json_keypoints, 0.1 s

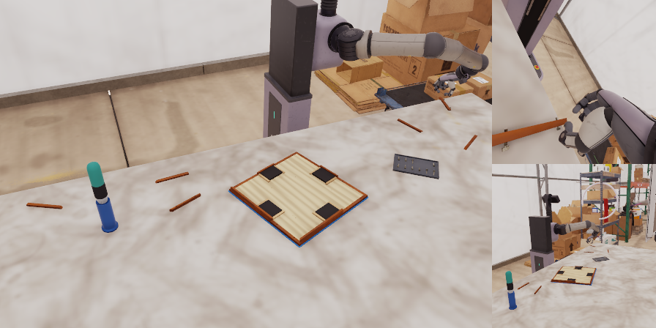R 506 -252 21, 0 1 -100, -31 95 1, 11, tips 14 23 91, 14 56 92, 5 37 62, -8 34 55. Base. Camera -863 -1484 914, 28 74 -61, 93 -36 0
{"arm": {"points": [506.3, -252.6, 140.5, 510.8, -266.5, 20.4, 501.3, -237.5, 20.6], "thumb": [14.4, 23.3, 90.8], "index": [14.4, 56.0, 91.8], "middle": [5.5, 36.9, 62.1], "ring": [-8.2, 33.9, 55.1]}, "base": [0.0, 0.0, 0.000]}

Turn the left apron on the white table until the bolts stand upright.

{"arm": {"points": [502.3, -262.3, 141.5, 501.5, -275.7, 21.3, 503.8, -245.6, 21.8], "middle": [5.5, 36.7, 61.5], "ring": [-8.2, 33.6, 54.7]}, "base": [-0.2, 0.0, 0.000]}
